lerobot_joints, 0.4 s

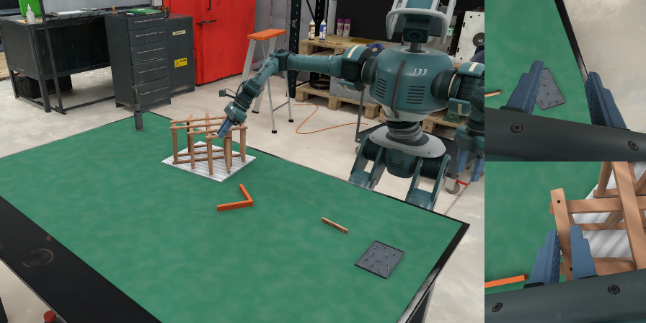R joints 91 77 -100 97 57 -62 63, 529 -513 185, 50 -32 -80, -55 -84 0, 13. L joints 107 66 -97 103 99 -97 3, 438 340 273, 0 0 -100, 55 83 0, 46. Torso joints 383. Base. Camera 1643 535 821, -69 -58 -44, -65 76 1
{"right_j1.pos": 91.3, "right_j2.pos": 77.0, "right_j3.pos": -99.8, "right_j4.pos": 96.6, "right_j5.pos": 57.1, "right_j6.pos": -61.7, "right_j7.pos": 63.5, "right_grip.pos": 12, "left_j1.pos": 107.1, "left_j2.pos": 65.7, "left_j3.pos": -96.5, "left_j4.pos": 102.7, "left_j5.pos": 98.8, "left_j6.pos": -97.4, "left_j7.pos": 3.4, "left_grip.pos": 42, "t1.pos": 383.5, "forward.pos": 0.0, "left.pos": 0.0, "turn_left.pos": 0.0}

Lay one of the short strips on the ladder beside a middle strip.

{"right_j1.pos": 90.7, "right_j2.pos": 77.0, "right_j3.pos": -100.0, "right_j4.pos": 96.6, "right_j5.pos": 56.7, "right_j6.pos": -61.1, "right_j7.pos": 63.9, "right_grip.pos": 0, "left_j1.pos": 107.2, "left_j2.pos": 65.7, "left_j3.pos": -96.6, "left_j4.pos": 102.7, "left_j5.pos": 98.7, "left_j6.pos": -97.5, "left_j7.pos": 3.5, "left_grip.pos": 42, "t1.pos": 383.5, "forward.pos": 0.0, "left.pos": -0.1, "turn_left.pos": 0.0}
